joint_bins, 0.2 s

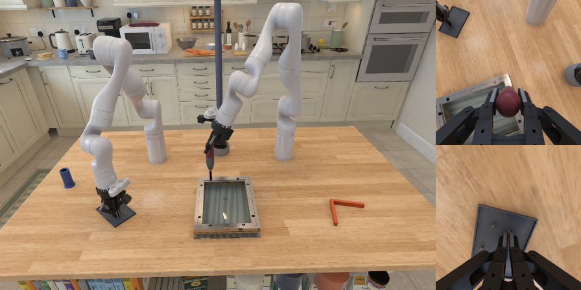R joints -4 40 14 112 -18 30 93, 467 -425 28, 0 0 -100, 89 -46 0, 2. L joints 42 18 0 109 -33 48 -90, 300 -49 216, -15 -41 -90, -94 34 0, 34. Camera 1246 -21 798, -86 1 -52, 2 100 -2

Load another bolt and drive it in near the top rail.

128 128 128 128 128 128 128 0 128 128 128 128 128 128 128 1
